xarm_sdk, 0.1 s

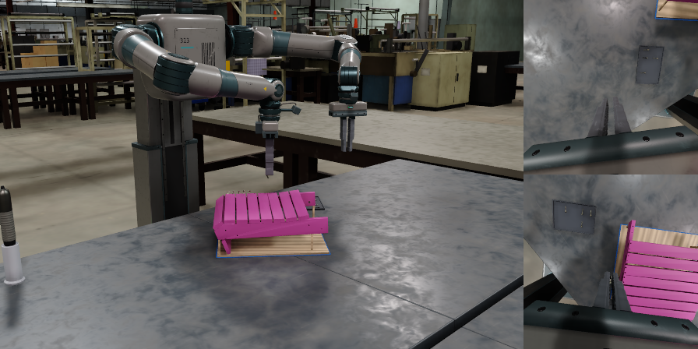R 507 -7 161, -1 -1 -100, 76 -65 0, 6. L 505 379 180, 0 0 -100, -48 -88 0, 12. Base. Camera 1766 -1172 582, -72 65 -24, 67 74 -1
right.set_servo_cartesian([506.6, -7.0, 160.9, 179.9, 0.9, 49.3])
right.set_gripper_position(40)
left.set_servo_cartesian([505.1, 379.1, 180.4, 179.7, -0.1, -28.5])
left.set_gripper_position(80)
base.move(0.0, 0.0, 0.0)

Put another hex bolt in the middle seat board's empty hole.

right.set_servo_cartesian([511.1, -45.8, 150.2, 181.3, 11.6, 50.5])
right.set_gripper_position(0)
left.set_servo_cartesian([505.0, 379.1, 180.4, 179.8, -0.1, -28.5])
base.move(0.0, -0.1, 0.0)
